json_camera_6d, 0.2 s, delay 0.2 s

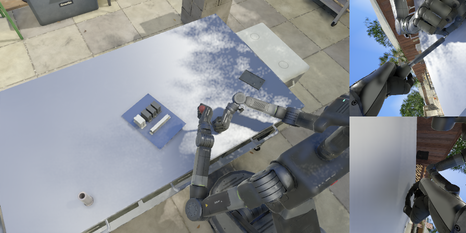R 216 64 1405, -84 35 42, 11 86 -49, 0, tips 17 41 106, 20 50 107, 7 44 64, -10 43 57, -22 41 52. L 118 -49 1289, -55 -55 63, -77 62 -14, 0, tips 35 -63 103, 20 -36 70, 6 -35 70, -9 -30 65, -21 -29 63. Base. Camera 1244, 4 -50 -87
{"right": {"position": [0.216, 0.064, 1.405], "rotation": [0.537, 0.364, 0.761, 0.112, 0.863, -0.492], "gripper": 0.000, "thumb": [0.017, 0.041, 0.106], "index": [0.020, 0.050, 0.107], "middle": [0.007, 0.044, 0.064], "ring": [-0.010, 0.043, 0.057], "little": [-0.022, 0.041, 0.052]}, "left": {"position": [0.118, -0.049, 1.289], "rotation": [0.313, 0.561, 0.767, -0.772, 0.620, -0.138], "gripper": 0.000, "thumb": [0.035, -0.063, 0.103], "index": [0.020, -0.036, 0.070], "middle": [0.006, -0.035, 0.070], "ring": [-0.009, -0.030, 0.065], "little": [-0.021, -0.029, 0.063]}, "base": [0.000, 0.000, 0.000]}

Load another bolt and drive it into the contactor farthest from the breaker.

{"right": {"position": [0.251, 0.029, 1.378], "rotation": [0.529, 0.503, 0.684, -0.021, 0.813, -0.582], "gripper": 0.002, "thumb": [0.018, 0.033, 0.107], "index": [0.018, 0.060, 0.108], "middle": [0.007, 0.044, 0.070], "ring": [-0.010, 0.040, 0.065], "little": [-0.022, 0.041, 0.056]}, "left": {"position": [0.053, -0.075, 1.254], "rotation": [0.247, 0.549, 0.799, -0.634, 0.715, -0.296], "gripper": 0.000, "thumb": [0.034, -0.065, 0.102], "index": [0.020, -0.043, 0.055], "middle": [0.005, -0.045, 0.057], "ring": [-0.011, -0.043, 0.057], "little": [-0.022, -0.041, 0.047]}, "base": [0.000, 0.000, 0.000]}
